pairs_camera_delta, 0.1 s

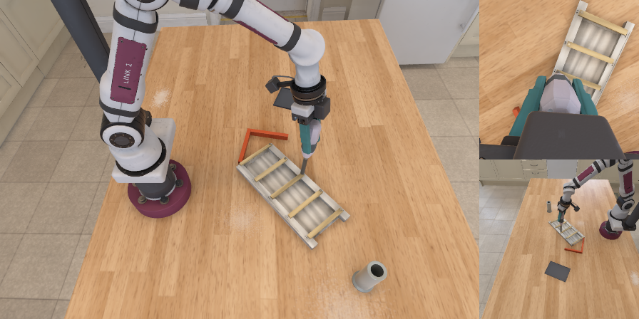R 172 -40 692, 22 65 73, -60 68 -43, 33. Camera 1489, -6 -57 -82

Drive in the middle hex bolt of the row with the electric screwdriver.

position x=+0 y=+1 z=+2 rotation rx=+0.1 ry=+0.0 rz=+0.0 grip=-10
